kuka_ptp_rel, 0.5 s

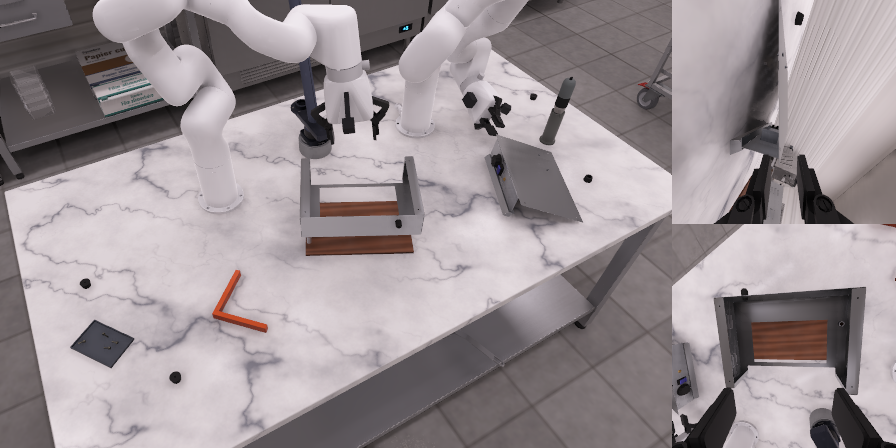R joints 48 -28 1 135 -4 65 80, 316 -60 299, 16 7 -99, -49 -86 -14, 89. L joints -36 31 -57 164 76 105 -78, 252 471 82, 96 -25 -16, 23 29 93, 26. Camera 1110 -552 1049, -58 33 -75, 49 87 0

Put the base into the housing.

L: PTP_REL {A1 -4.38, A2 3.44, A3 3.76, A4 0.99, A5 3.42, A6 2.83, A7 -2.84}
